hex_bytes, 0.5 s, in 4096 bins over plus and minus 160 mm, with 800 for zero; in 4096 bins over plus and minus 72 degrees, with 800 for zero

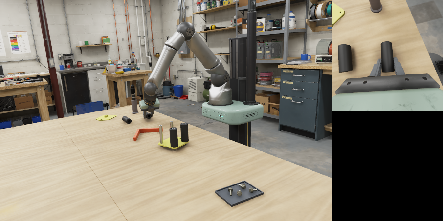R -140 398 1478, -19 83 52, 94 0 35, 32. Base. Camera 426, -2 24 97, 100 7 0

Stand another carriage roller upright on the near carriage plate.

64180942F7E96D17CCCAD800800800
